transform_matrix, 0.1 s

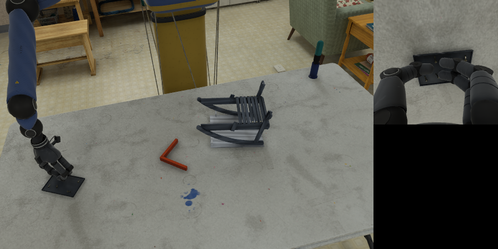R 778 -702 24, 6 7 -100, 58 81 9, 9, tips 0 -15 156, 15 16 159, -15 17 158. Base. Camera 1745 -294 1038, -74 11 -66, 21 98 -7
matrix: -0.816 0.575 0.062 0.778 0.579 0.812 0.072 -0.702 -0.009 0.094 -0.995 0.024; gripper: 0.009; thumb: 0.000 -0.015 0.156; index: 0.015 0.016 0.159; middle: -0.015 0.017 0.158
base: 0.000 0.000 0.000

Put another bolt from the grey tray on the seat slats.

matrix: -0.847 0.528 0.064 0.779 0.532 0.843 0.082 -0.700 -0.011 0.103 -0.995 0.020; gripper: 0.005; thumb: 0.000 -0.013 0.156; index: 0.015 0.015 0.158; middle: -0.015 0.014 0.158
